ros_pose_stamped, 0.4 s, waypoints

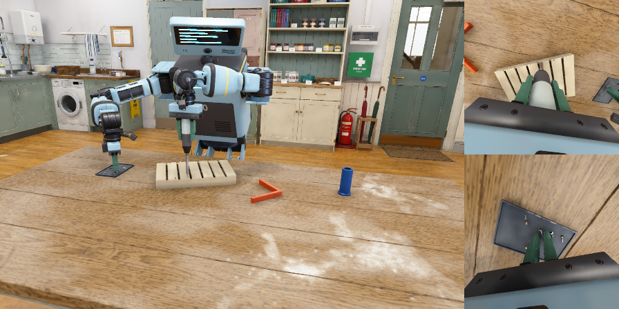R 528 -285 20, -1 0 -100, 80 61 -1, 10. L 597 72 203, -1 -1 -100, 0 -100 1, 35. Base. Camera 1623 489 491, -93 -22 -31, -24 97 2
right_pose: {position: {x: 0.5281, y: -0.2855, z: 0.0205}, orientation: {x: -0.444, y: -0.896, z: 0.002, w: 0.004}}
right_gripper: {position: 0.0095}
left_pose: {position: {x: 0.5965, y: 0.0715, z: 0.2029}, orientation: {x: 1.000, y: 0.002, z: -0.005, w: 0.004}}
left_gripper: {position: 0.0353}
base: {forward: 0.0000, left: 0.0000, turn_left: 0.000}

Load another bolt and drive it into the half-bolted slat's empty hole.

right_pose: {position: {x: 0.5282, y: -0.2855, z: 0.0143}, orientation: {x: -0.444, y: -0.896, z: 0.002, w: 0.004}}
right_gripper: {position: 0.0098}
left_pose: {position: {x: 0.5966, y: 0.0719, z: 0.1978}, orientation: {x: 1.000, y: 0.002, z: -0.005, w: 0.003}}
left_gripper: {position: 0.0254}
base: {forward: 0.0001, left: 0.0001, turn_left: 0.000}
